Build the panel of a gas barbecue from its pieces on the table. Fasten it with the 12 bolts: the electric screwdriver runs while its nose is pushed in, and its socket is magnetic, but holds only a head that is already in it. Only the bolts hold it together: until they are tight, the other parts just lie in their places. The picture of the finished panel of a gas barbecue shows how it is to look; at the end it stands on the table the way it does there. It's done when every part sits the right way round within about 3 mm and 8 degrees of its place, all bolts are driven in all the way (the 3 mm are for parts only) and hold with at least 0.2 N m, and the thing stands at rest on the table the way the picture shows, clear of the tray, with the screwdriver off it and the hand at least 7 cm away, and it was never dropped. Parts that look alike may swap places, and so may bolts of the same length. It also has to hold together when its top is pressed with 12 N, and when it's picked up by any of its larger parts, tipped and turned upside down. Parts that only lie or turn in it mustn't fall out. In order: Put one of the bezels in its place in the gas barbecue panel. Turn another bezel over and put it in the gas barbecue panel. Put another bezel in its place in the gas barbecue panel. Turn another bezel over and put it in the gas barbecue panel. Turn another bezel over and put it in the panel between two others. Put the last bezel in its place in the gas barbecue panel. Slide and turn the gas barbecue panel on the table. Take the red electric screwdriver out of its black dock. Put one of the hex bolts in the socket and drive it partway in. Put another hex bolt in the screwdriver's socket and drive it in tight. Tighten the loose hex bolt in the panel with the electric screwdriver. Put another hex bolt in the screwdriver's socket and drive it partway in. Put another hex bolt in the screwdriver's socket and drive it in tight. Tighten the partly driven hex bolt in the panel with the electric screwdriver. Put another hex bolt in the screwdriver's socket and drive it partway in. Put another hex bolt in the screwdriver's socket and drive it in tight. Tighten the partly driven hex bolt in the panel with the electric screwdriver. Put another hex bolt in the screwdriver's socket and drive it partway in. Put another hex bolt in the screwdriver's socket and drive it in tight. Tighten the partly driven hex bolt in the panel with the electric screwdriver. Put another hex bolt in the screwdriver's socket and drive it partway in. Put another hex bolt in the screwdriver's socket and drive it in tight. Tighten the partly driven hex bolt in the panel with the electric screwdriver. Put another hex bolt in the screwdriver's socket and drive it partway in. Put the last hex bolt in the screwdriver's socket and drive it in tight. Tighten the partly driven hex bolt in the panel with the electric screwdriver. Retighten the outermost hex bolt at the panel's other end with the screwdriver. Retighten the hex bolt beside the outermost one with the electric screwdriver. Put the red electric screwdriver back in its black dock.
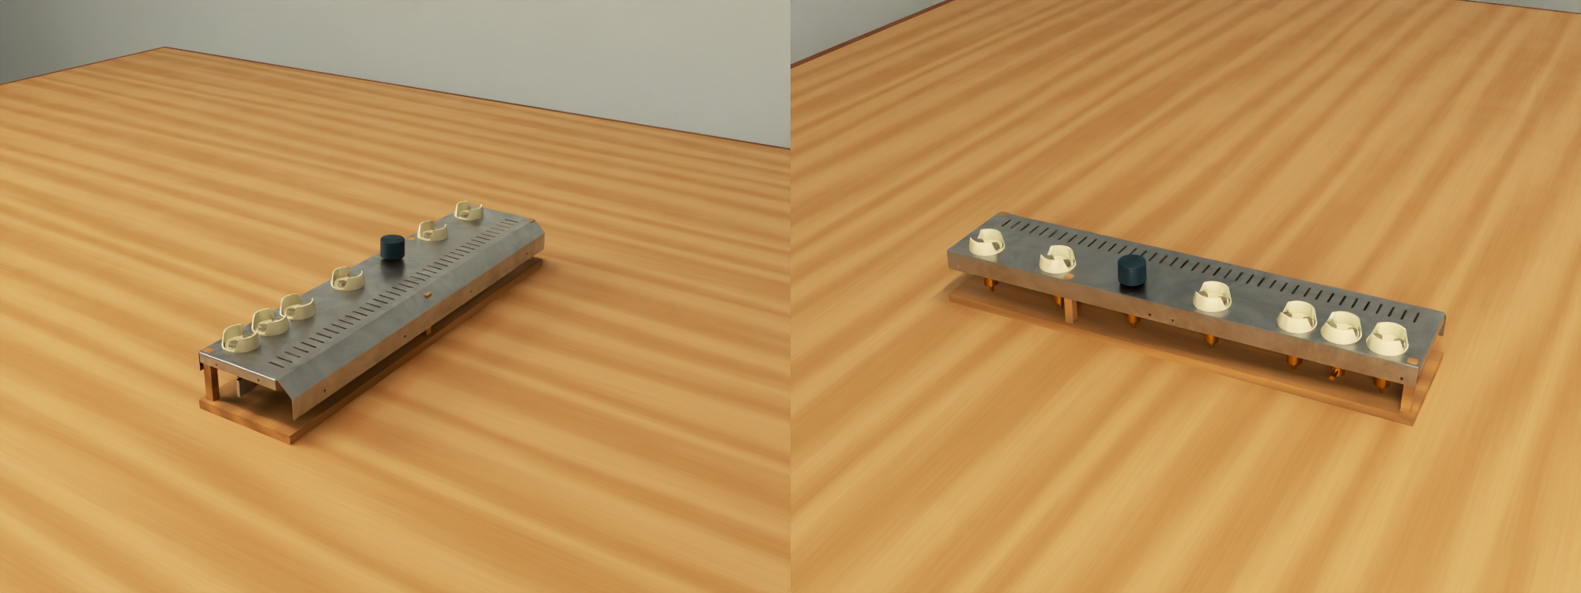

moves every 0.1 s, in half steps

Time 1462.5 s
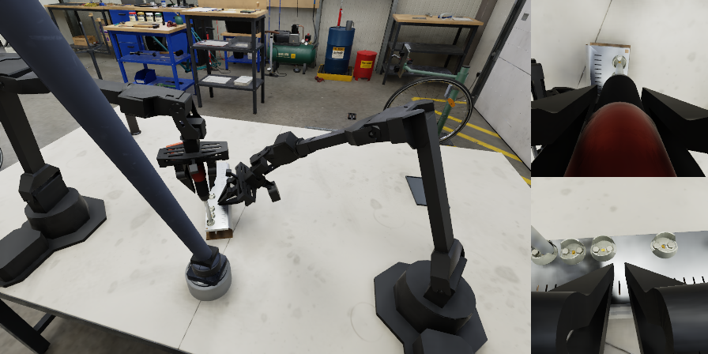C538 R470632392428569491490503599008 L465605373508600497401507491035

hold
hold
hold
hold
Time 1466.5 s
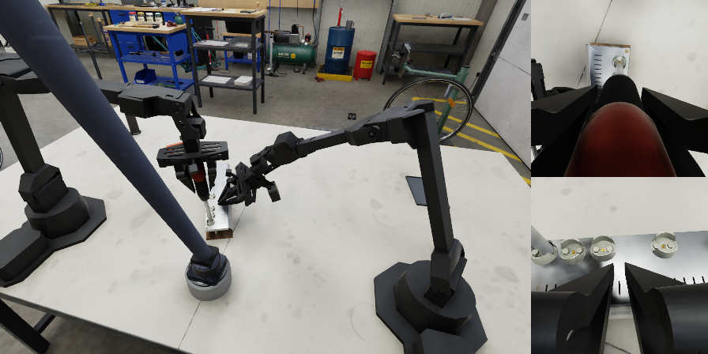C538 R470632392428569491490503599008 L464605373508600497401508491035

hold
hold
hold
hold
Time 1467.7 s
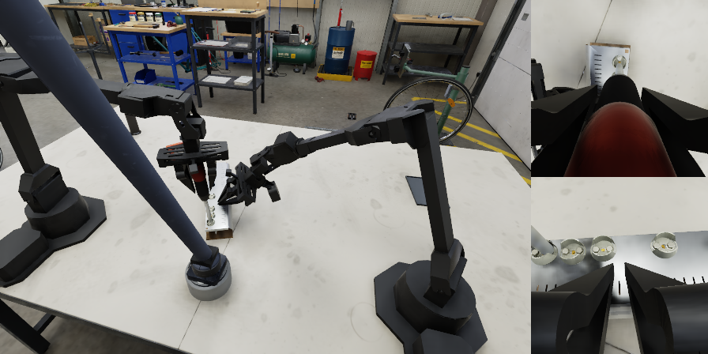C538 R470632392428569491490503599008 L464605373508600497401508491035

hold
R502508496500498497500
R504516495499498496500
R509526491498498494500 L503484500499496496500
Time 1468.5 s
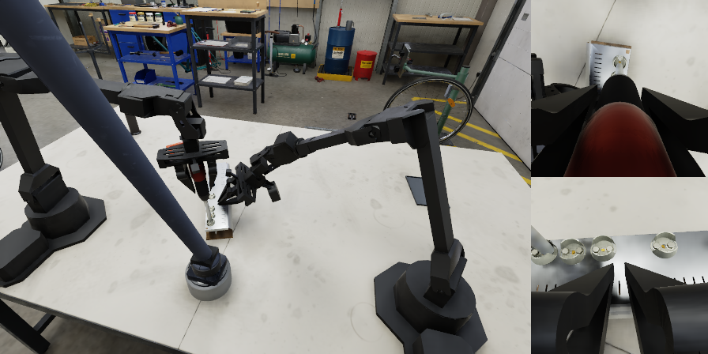C538 R470632392428569491490503599008 L465605373508600497401507485035

L504486499498476497500
L504488499498474497500
L503488500498472497500
L503488500498470497500
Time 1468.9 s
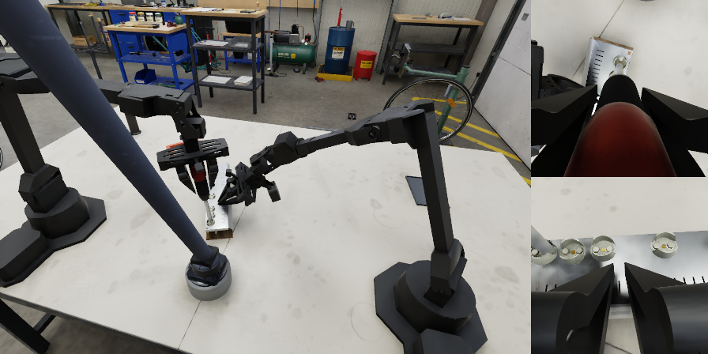C538 R470632392428569491490503599008 L465605373508600497405507469035

L503488500496468498500
L503488500496464498500
L503488500496460498500
L502488499496458498500
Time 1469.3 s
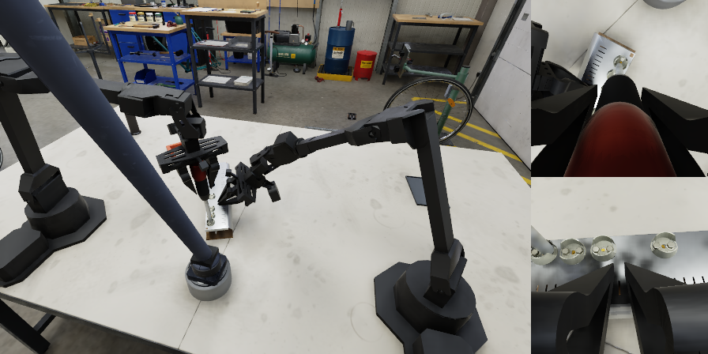C538 R470632392428569491490503599008 L465605373508600497412506454035

L502488499496458498500
L502488499496460498500
L502486499496462498500
L502486499496472498500
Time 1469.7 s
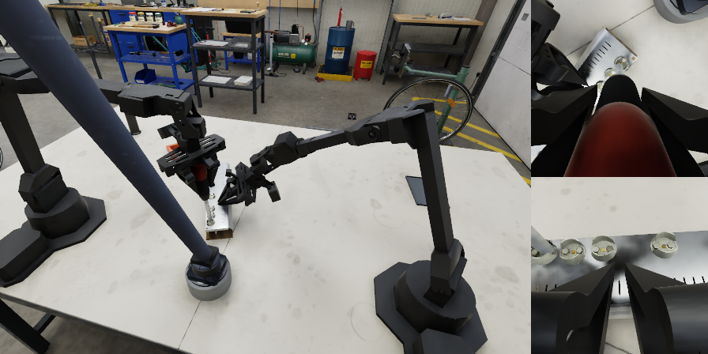C538 R470632392428569491490503599008 L465605373508600497427504431035

hold
hold
hold
hold
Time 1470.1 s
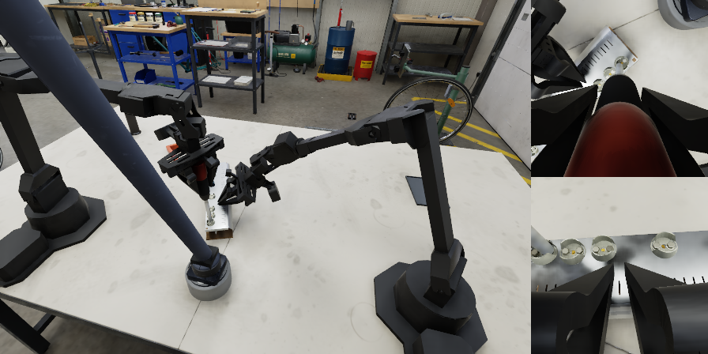C538 R470632392428569491490503599008 L465605373508600497432503427035

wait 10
L503484498
L504472499500500493500
L504460499500500490500
L504456499
L504452499499500488500
L503446498
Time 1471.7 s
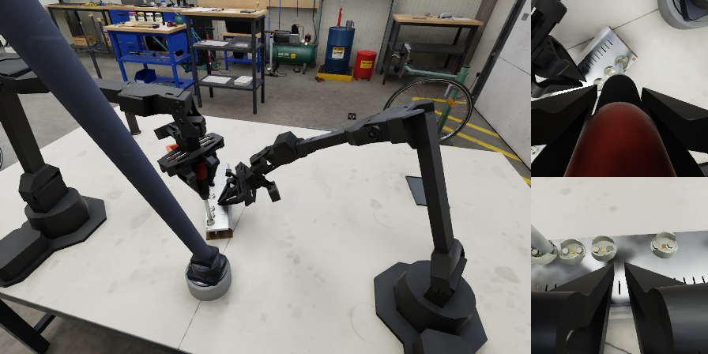C538 R470632392428569491490503599008 L465604373508600497432503427035

L502440496
L502438496
L502438496
L502442496
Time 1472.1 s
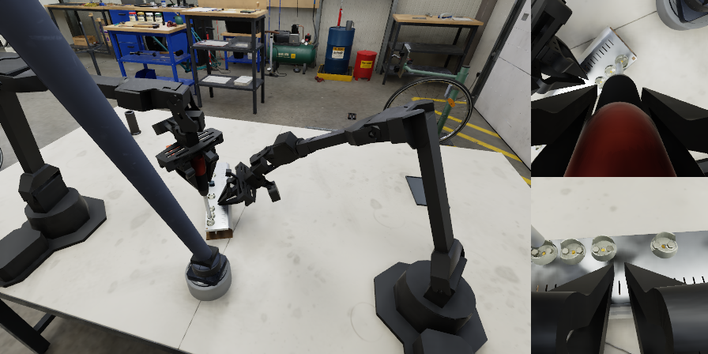C538 R470632392428569491490503599008 L465601373509600497432504427035

L500444497
hold
hold
hold
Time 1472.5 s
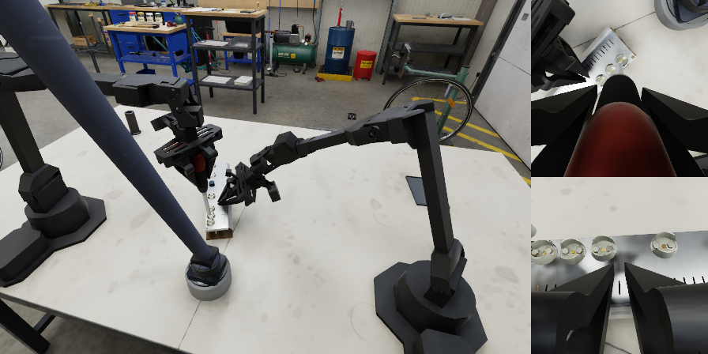C538 R470632392428569491490503599008 L464598373509600497432504427035

hold
hold
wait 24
L505470496500506493500
L506482495499512496500
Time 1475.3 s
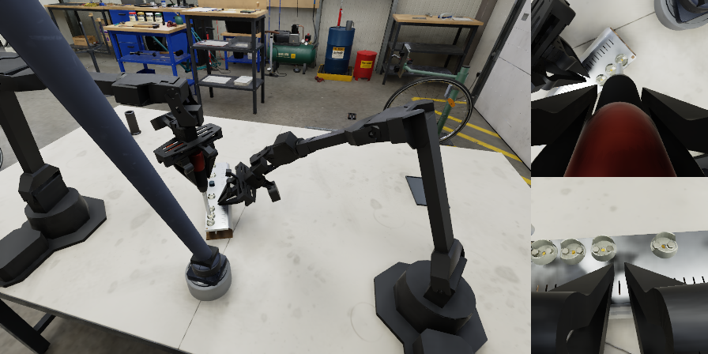C538 R470632392428569491490503599008 L464598373509600497431504428035

L508486494500526497500
L509488491502536496500
L510488490502550496500
L511486487502562496500
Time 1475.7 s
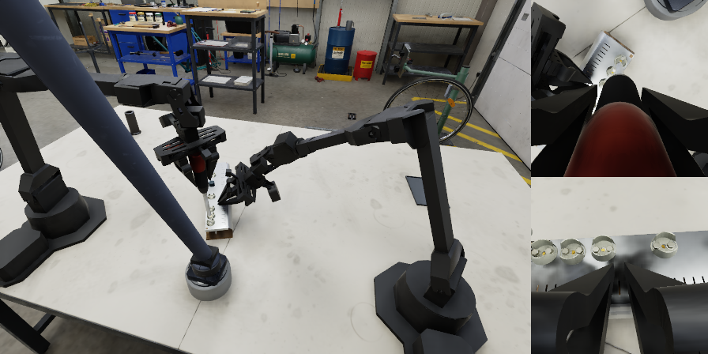C538 R470632392428569491490503599008 L465598372508600496417504444035

L511486485502570496500
L511488485503568498500
L511488485502560496500
L512490486502548496500
